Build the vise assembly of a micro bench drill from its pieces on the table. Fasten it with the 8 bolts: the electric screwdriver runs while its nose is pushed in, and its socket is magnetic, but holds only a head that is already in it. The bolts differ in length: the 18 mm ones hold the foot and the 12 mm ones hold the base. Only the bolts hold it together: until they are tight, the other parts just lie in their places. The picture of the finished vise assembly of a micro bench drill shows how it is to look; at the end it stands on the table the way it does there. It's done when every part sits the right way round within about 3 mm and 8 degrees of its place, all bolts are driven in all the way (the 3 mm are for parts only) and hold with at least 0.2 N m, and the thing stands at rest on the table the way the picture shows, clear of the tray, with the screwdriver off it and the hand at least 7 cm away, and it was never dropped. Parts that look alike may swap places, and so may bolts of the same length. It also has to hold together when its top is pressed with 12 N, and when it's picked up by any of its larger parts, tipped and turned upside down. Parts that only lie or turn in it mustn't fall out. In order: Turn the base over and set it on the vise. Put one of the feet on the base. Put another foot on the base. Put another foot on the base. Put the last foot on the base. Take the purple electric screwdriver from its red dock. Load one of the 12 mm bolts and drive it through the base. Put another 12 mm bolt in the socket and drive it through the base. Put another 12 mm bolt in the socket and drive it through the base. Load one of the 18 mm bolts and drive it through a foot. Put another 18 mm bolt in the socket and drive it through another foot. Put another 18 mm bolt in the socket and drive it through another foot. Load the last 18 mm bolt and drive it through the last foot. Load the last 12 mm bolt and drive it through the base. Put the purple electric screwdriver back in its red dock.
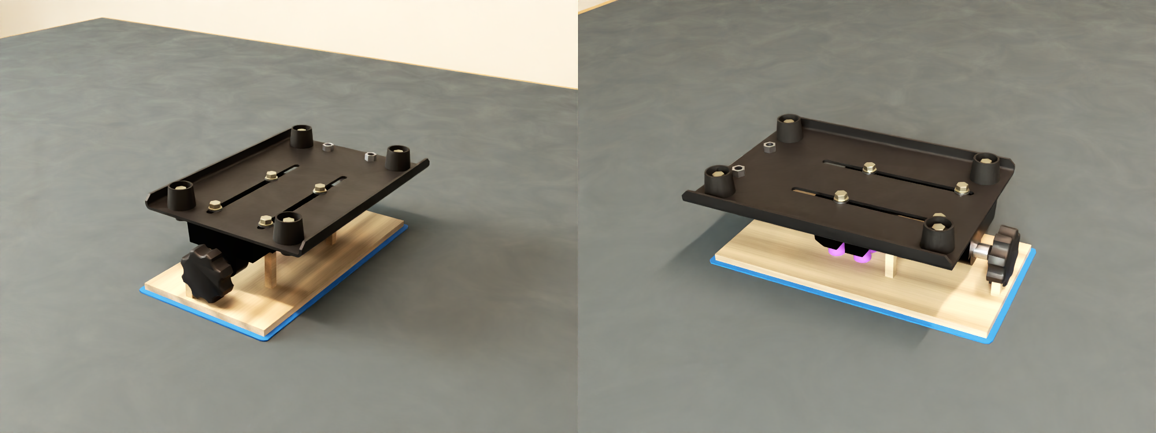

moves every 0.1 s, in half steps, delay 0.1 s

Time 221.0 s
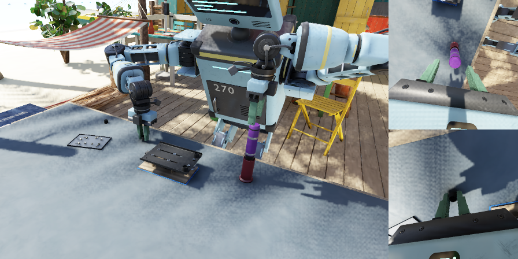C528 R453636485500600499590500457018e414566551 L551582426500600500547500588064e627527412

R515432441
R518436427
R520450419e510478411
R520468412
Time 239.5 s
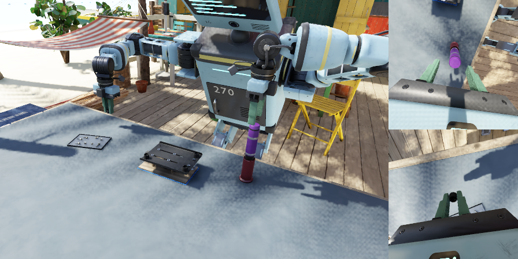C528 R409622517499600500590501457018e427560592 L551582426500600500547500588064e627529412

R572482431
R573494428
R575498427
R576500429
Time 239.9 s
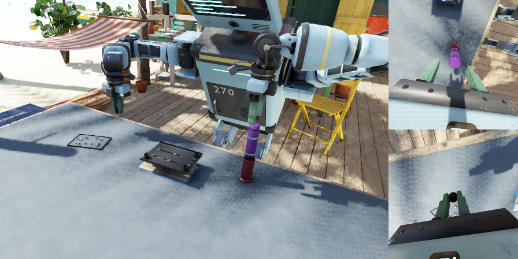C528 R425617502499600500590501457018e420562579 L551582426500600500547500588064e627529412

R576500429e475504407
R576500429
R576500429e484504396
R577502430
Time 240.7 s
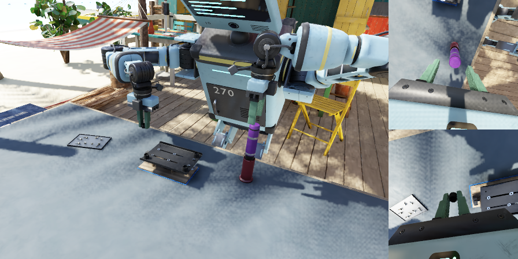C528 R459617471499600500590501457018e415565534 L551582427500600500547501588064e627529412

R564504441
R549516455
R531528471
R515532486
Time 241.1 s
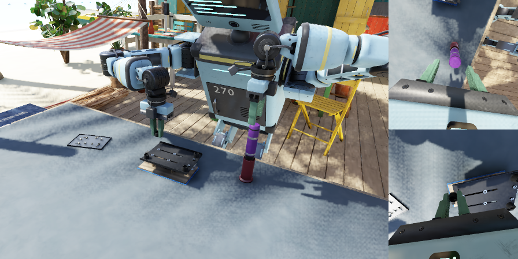C528 R473618458499600500590501457018e420566514 L551582426500600500547500588064e627529412

R503526498
R498514501
hold
R500500500
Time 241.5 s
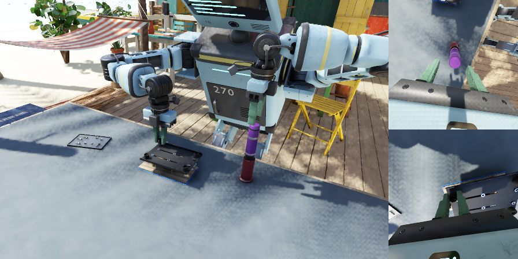C528 R474623456500600500590500457018e421569512 L551582427500600500547500588064e627529412

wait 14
R500502500
R500506500
R500510500
R500512500
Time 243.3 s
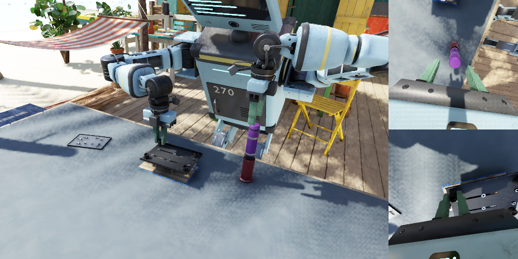C528 R474624456500600500590500457018e421569512 L551582426500600500547500588064e627529412

R500510500
R499508498
R500506500
R500506500
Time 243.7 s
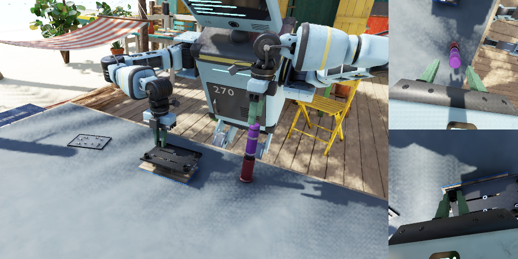C528 R474626456500600500590500457018e421570512 L551582426500600500547500588064e627529412

hold
hold
R500500500
hold
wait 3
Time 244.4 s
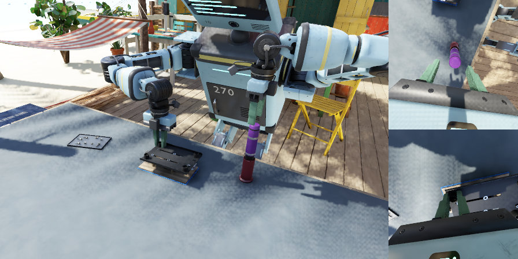C528 R474627456500600500590500457018e421571512 L551582426500600500547500588064e627529412

hold
hold
hold
hold
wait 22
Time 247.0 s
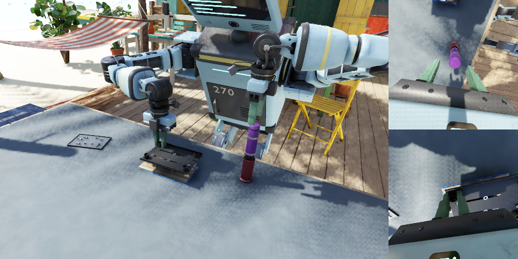C528 R474627456500600500590500457018e421571512 L551582426500600500547500588064e627529412

hold
hold
hold
hold
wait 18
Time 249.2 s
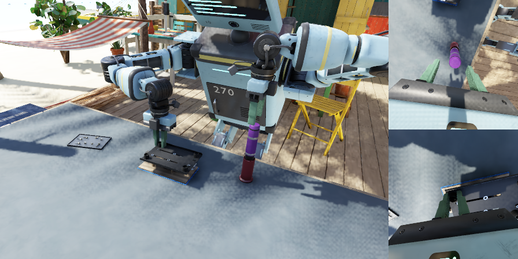C528 R474627456500600500590500457018e421571512 L551582426500600500547500588064e627529412

hold
hold
hold
hold
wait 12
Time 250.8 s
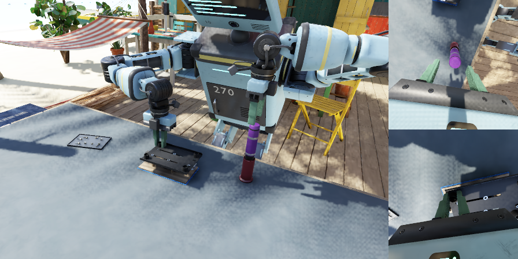C528 R474627456500600500590500457018e421571512 L551582426500600500547500588064e627529412

hold
hold
hold
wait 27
L501508502500500500488
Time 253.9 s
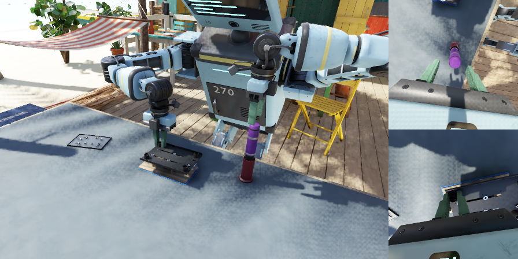C528 R474627456500600500590500457018e421571512 L551582426500600500547500588064e627529412

L502528503
L505544504
L505548504
L504546502
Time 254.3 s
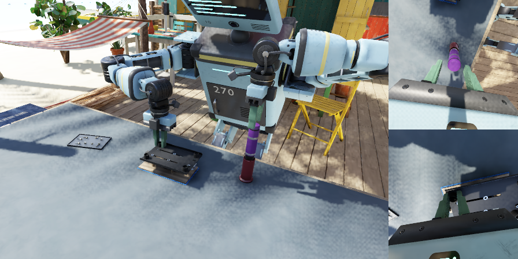C528 R474627456500600500590500457018e421571512 L552588427500600500547500588052e627531411

L503546501
L500546500e496516493
L499546498
L500542500
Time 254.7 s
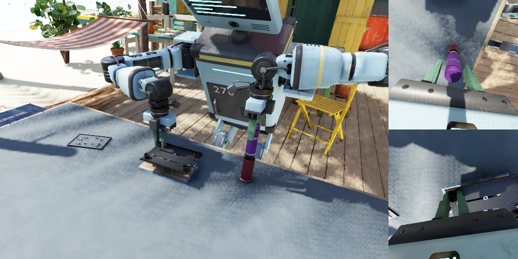C528 R474627456500600500590500457018e421571512 L552598427500600500547500588052e627536410

L501532502
L500520500
hold
L500502500
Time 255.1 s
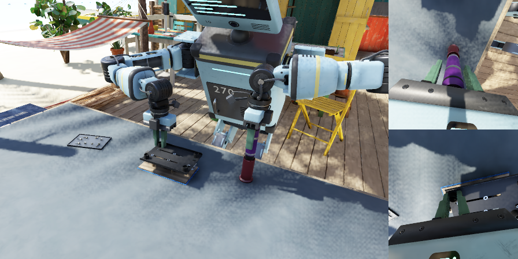C528 R474627456500600500590500457018e421571512 L552605427500600500547500588052e626539408

L500500500500500500460
L500500500500500500460
L500500500500500500460
L500500500500500500465
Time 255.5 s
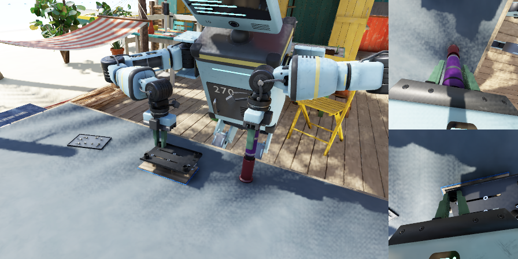C528 R474627456500600500590500457018e421571512 L552606427500600500547500588035e626539408

hold
hold
hold
hold
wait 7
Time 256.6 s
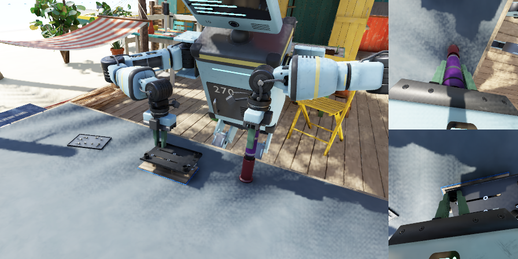C528 R474627456500600500590500457018e421571512 L552606428500600500547500588033e626539408

hold
hold
hold
hold
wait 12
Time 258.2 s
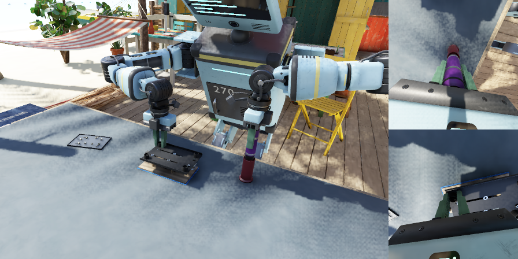C528 R474627456500600500590500457018e421571512 L552606428500600500547500588033e626539408

hold
hold
hold
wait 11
R500500500500500500515 L500498500
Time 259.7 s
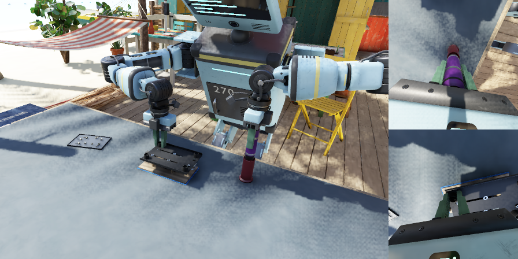C528 R474627456500600500590500457018e421571512 L552606428500600500547500588033e626539408

R500500500500500500508 L500482500
R500498500 L500462500e503478508
R500480500 L498442501
R497460499500498500500 L498434501
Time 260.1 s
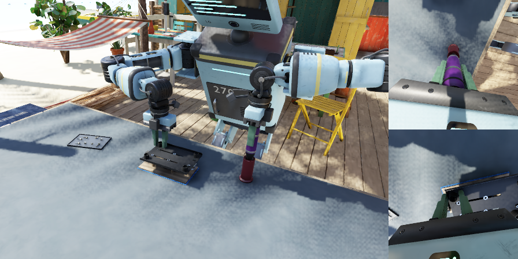C528 R474627456500600500590500457026e421571512 L552602427500600500547500588033e626537409

R475456497500494500500 L500434500
R447466495500490500495 L502436499e506470513
R425486493500488500500 L501440502
R409504491500484500497 L499444503
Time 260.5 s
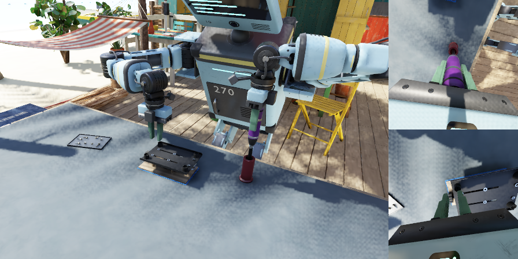C528 R469619455500600500592500461021e420567515 L552588427500600500547500588033e628531411

R406516490500482500500 L500456500
R406518490500484500497 L499468498
R410516493500484500500 L499482498
R416512494500484500500
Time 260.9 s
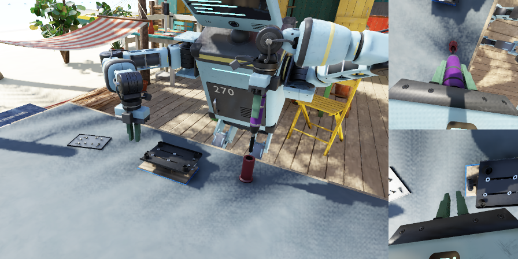C528 R448621453500600500596500473015e417567524 L552578427500600500547500588033e628527413

R429510495501486502500e497496514
R442510494499488503497 Le498508497
R455508495498492501500
R466506498500494500500
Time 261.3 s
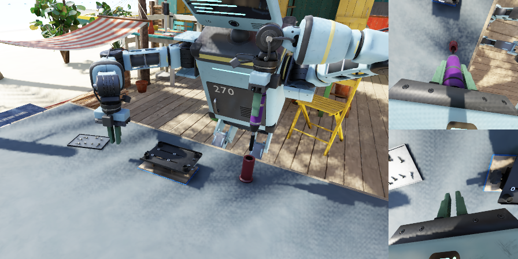C528 R432623452500600500599500483012e416567527 L552577427500600500547500588033e628528413

R482500497
hold
hold
hold
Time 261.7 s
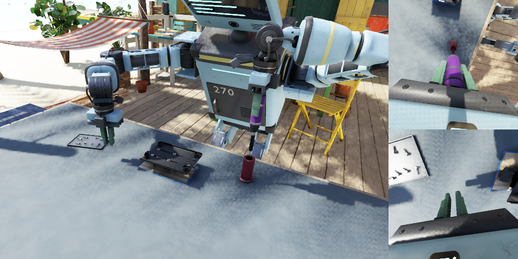C528 R428624452500600500599500486012e416568528 L552578427500600500547500588033e628528413

hold
hold
B500498500
B500493500
B500487500
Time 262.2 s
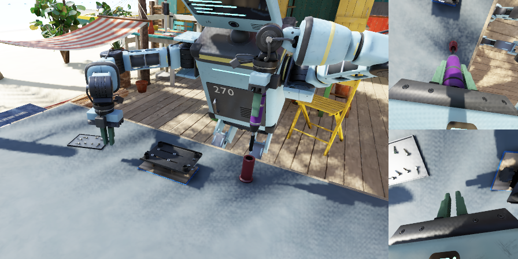C528 R428624452500600500599500486012e416568528 L552578428500600500547500588033e627528413

R497502502 B500481500
B500475500
B501471500
B501468500
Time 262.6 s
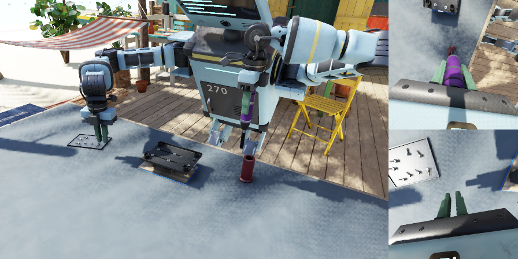C528 R419624456500600500599500486012e409568531 L544578432500600500547500588033e621528417

L498498501 B500467500
B500466500
B500467500
B500469500
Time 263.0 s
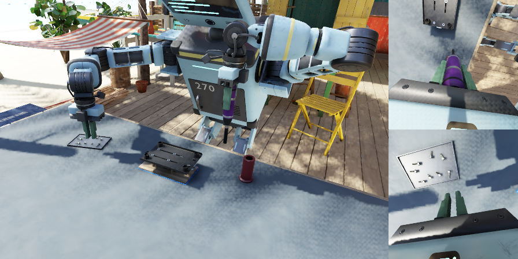C528 R406624463500600500599500486012e396568538 L530578439500600500547500588033e607528423

B500472500
B501477500
B501483500
B500489500
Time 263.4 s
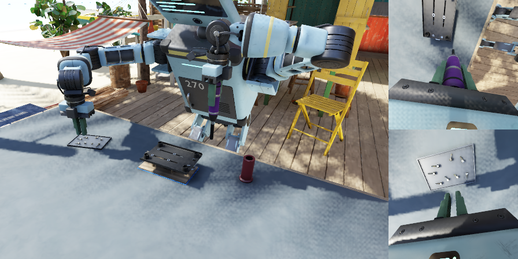C528 R396624468500600500599500486012e385568544 L520577444500600500547500588033e596528429

B500495500
hold
hold
hold
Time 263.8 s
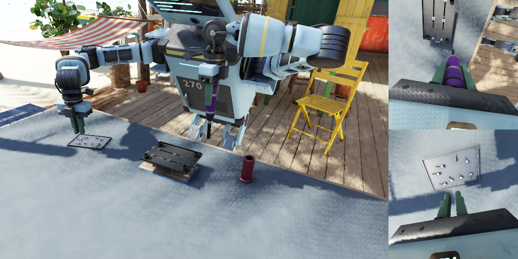C528 R394624469500600500599500486012e382568545 L518578445500600500547500588033e594528430

hold
hold
hold
hold
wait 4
